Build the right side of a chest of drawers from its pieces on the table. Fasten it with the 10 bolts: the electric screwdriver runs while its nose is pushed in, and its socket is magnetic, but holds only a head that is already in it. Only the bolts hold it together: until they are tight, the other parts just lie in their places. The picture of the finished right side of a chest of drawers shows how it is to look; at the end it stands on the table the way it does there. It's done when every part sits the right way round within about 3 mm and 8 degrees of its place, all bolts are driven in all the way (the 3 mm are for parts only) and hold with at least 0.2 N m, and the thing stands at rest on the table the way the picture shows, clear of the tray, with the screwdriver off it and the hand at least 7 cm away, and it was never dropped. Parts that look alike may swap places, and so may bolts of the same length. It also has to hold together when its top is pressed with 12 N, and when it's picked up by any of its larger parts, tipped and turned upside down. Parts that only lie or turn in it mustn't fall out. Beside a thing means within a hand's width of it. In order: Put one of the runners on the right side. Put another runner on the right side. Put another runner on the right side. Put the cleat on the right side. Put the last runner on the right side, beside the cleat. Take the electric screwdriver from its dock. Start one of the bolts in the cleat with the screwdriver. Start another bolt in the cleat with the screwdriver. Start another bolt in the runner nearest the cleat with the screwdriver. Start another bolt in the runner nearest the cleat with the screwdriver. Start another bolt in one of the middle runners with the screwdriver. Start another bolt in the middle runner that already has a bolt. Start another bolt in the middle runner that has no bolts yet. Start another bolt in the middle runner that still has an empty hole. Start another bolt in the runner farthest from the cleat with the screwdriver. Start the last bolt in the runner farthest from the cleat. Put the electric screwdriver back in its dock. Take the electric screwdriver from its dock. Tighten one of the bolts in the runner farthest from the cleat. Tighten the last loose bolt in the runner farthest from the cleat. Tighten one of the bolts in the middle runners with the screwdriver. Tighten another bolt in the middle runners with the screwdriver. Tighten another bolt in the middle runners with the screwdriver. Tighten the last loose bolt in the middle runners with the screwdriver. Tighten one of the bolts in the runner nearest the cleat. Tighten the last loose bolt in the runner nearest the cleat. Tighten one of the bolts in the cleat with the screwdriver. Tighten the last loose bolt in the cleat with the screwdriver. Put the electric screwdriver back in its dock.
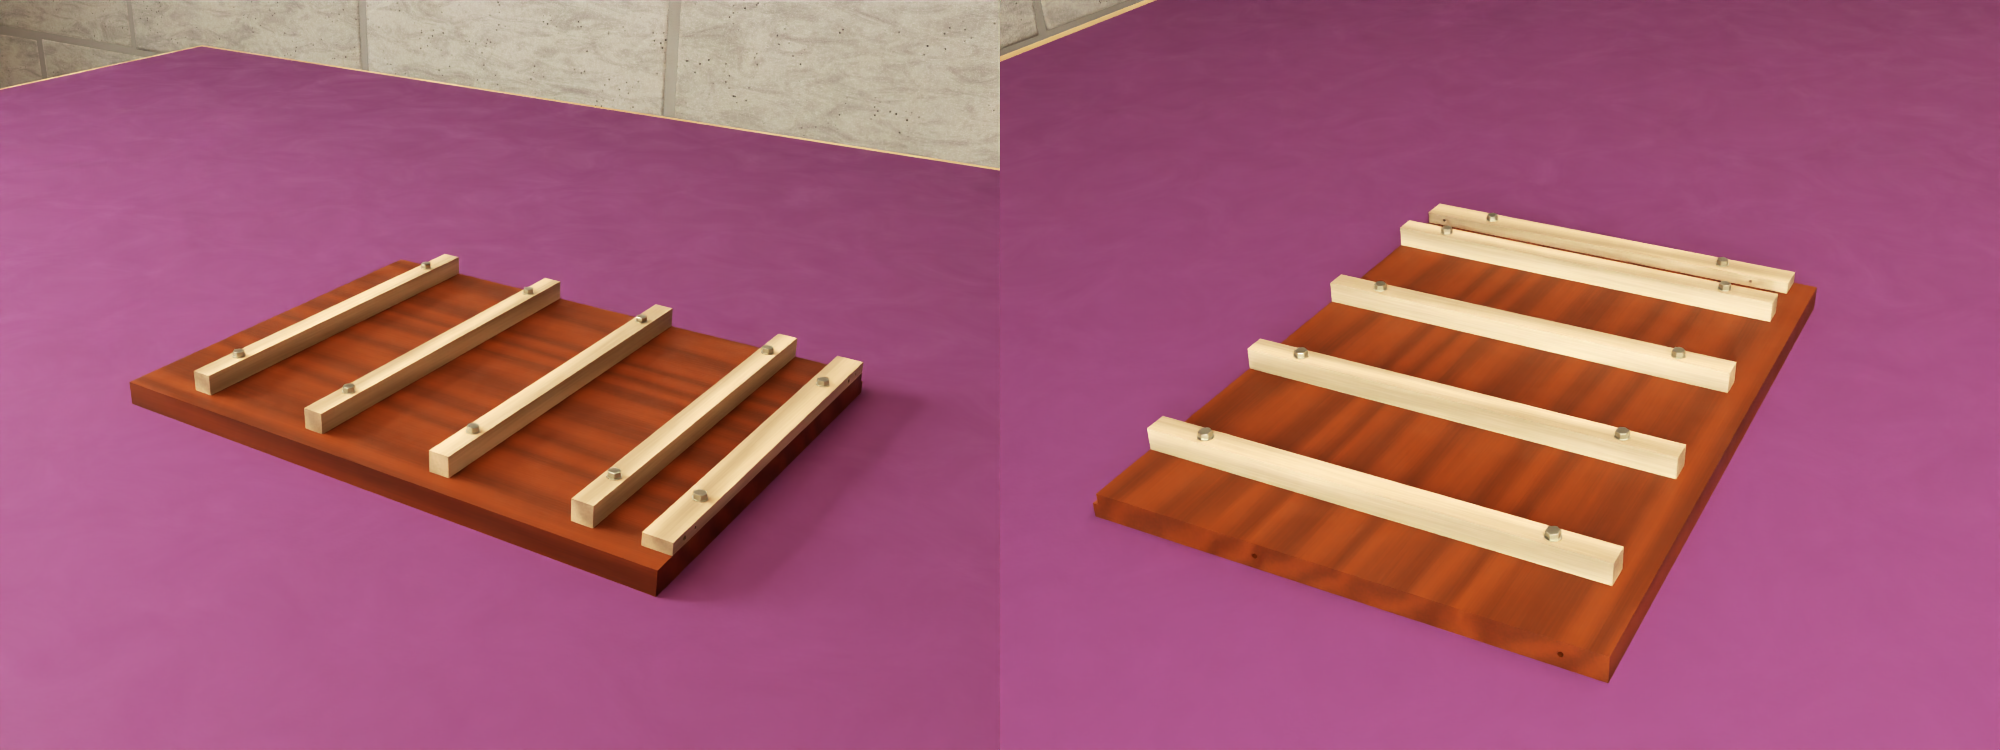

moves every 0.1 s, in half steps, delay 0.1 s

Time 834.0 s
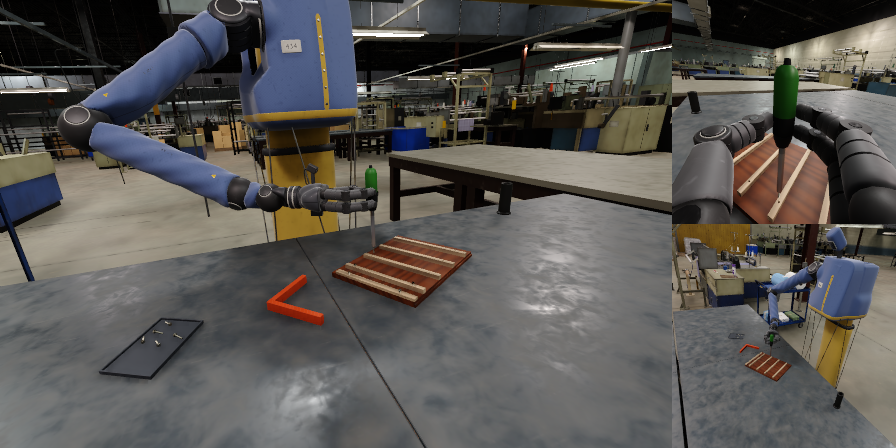C519 R517548443598499480480500402023t500477676i515522678m485522678e337497469

hold
hold
hold
hold
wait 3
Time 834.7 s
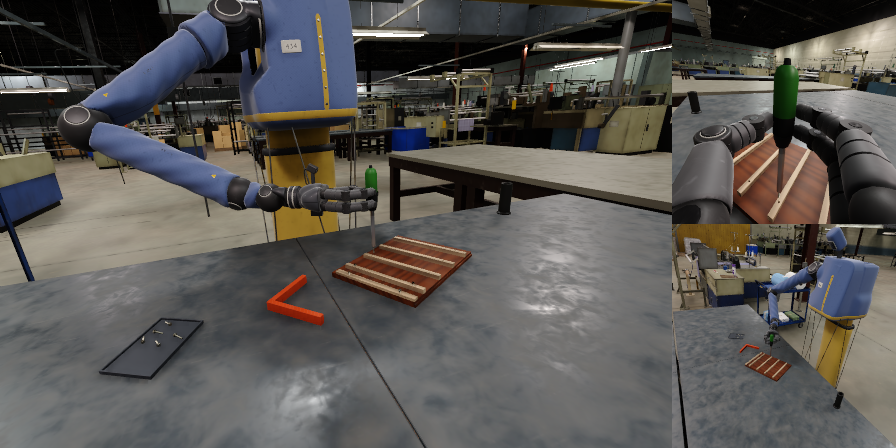C519 R517548443598499480480500402023t500477676i515522678m485522678e337497469

hold
hold
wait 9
Rm500480492
hold
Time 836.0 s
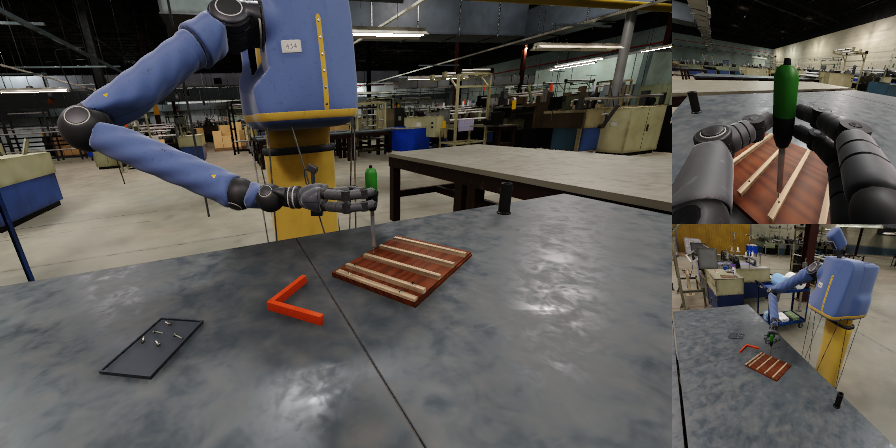C519 R517548443598499480480500402023t500477676i515522678m485522678e337497469

R500500500502500501500
R501502498504500501500
R501504498
R500504500499500502500
hold
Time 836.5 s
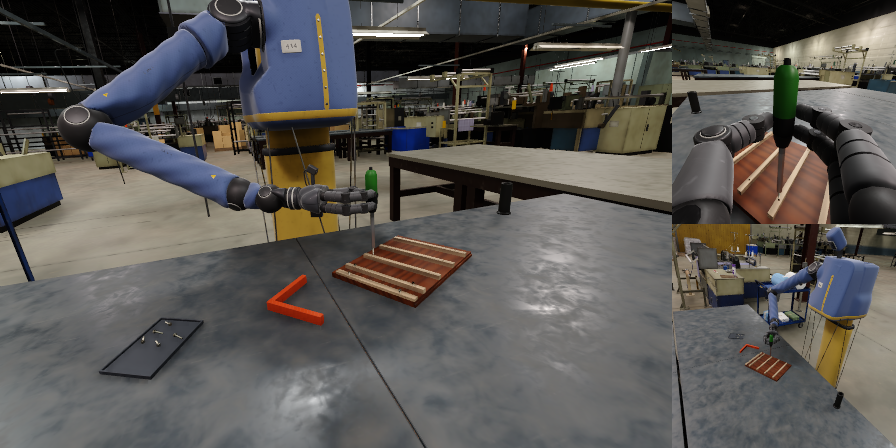C519 R517549442598500480480501402023t500477676i515522678m485522678e337497468

hold
hold
hold
hold
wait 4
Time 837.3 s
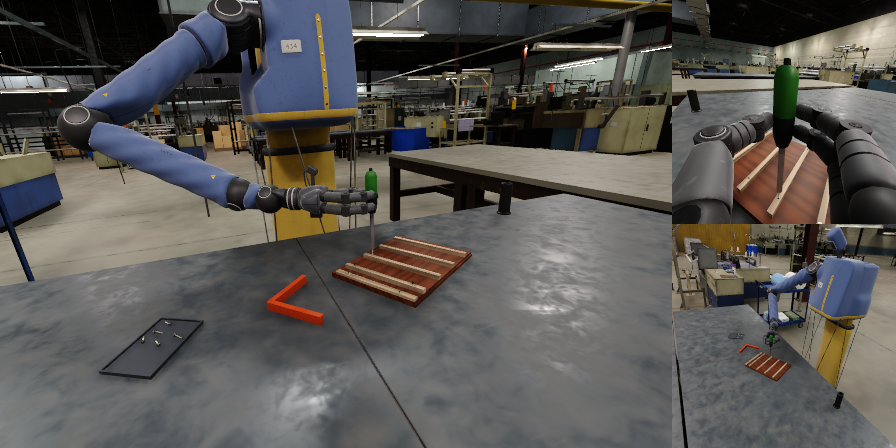C519 R517550442598500480480501402023t500477676i515522678m485522678e337497468

hold
hold
hold
hold
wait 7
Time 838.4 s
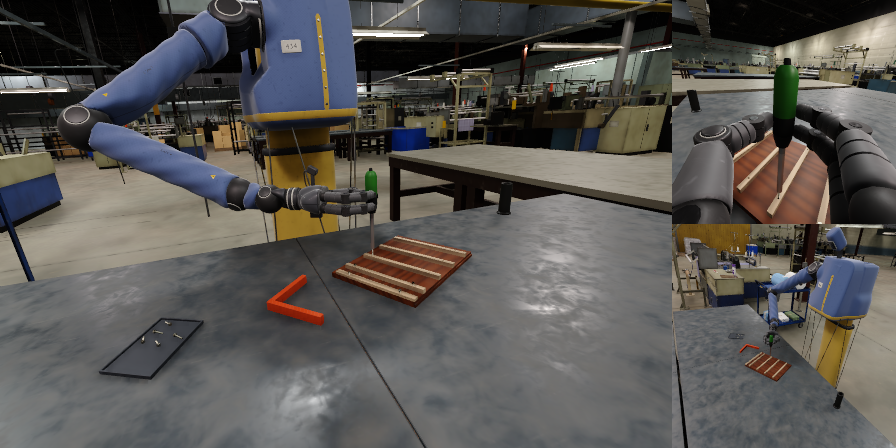C519 R517550442598500480480501402023t500477676i515522678m485522678e337497468

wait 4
Ri500480492
hold
hold
hold
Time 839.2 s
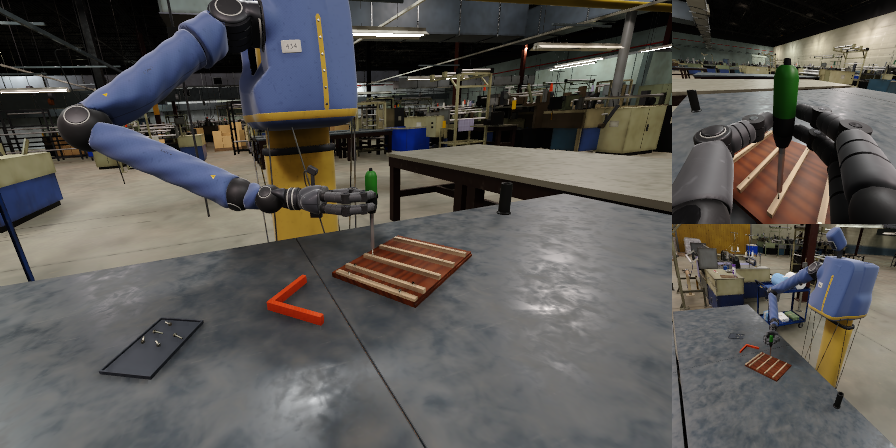C519 R517550442598500480480501402023t500477676i515522677m485522678e337497468

hold
hold
hold
hold
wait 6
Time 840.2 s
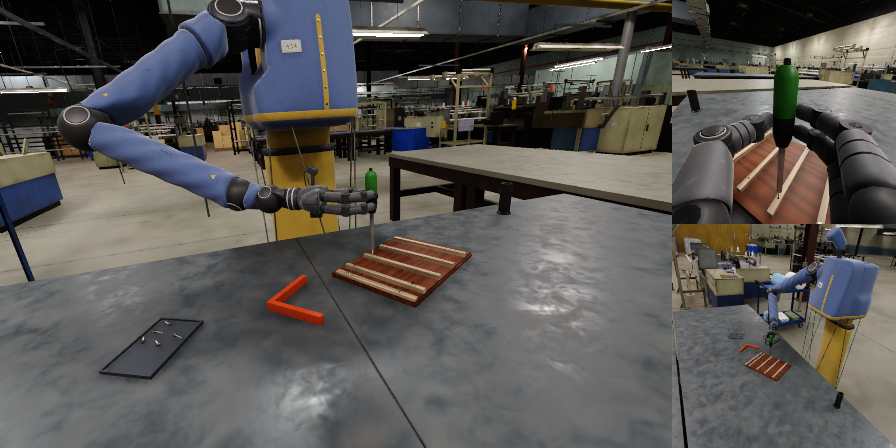C519 R517550442598500480480501402023t500477676i515522677m485522678e337497468

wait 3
R502498505
R502502507
R500504506
R501502503
